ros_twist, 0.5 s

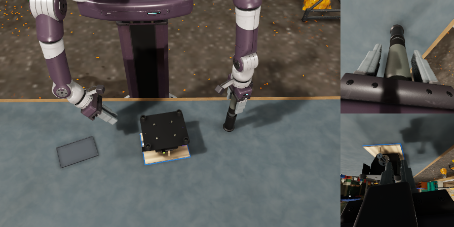R 437 -94 117, 7 65 -76, -98 -11 -19, 18. L 410 367 161, -2 1 -100, -95 -30 1, 60. Base. Camera 1145 117 1101, -59 1 -81, 2 100 -1

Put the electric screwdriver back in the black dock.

right_twist: {linear: {x: -0.004, y: -0.012, z: 0.007}, angular: {x: -0.07, y: -0.05, z: 0.09}}
right_gripper: {position: 0.037}
left_twist: {linear: {x: 0.000, y: 0.000, z: 0.024}, angular: {x: 0.00, y: 0.00, z: 0.00}}
left_gripper: {position: 0.060}
cmd_vel: {linear: {x: 0.000, y: 0.000}, angular: {z: 0.000}}
